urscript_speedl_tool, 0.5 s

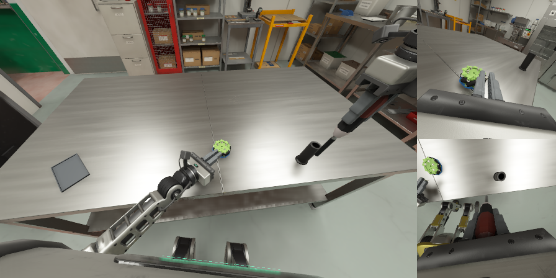R 335 207 240, 0 100 0, 98 0 22, 30. L 33 445 298, 70 13 70, 71 -5 -70, 8. Base. Head 5 50. Camera 519, 0 77 64, 100 0 0

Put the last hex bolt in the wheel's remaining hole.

speedl(in_tool([0.000, 0.000, 0.000, 0.00, 0.00, 0.00]), a=5) # right
rq_move(209) # right
speedl(in_tool([-0.001, -0.049, 0.074, 0.00, 0.00, 0.00]), a=5) # left
rq_move(255) # left
set_base([0.000, 0.000, 0.000])
set_head([0.00, 0.00])
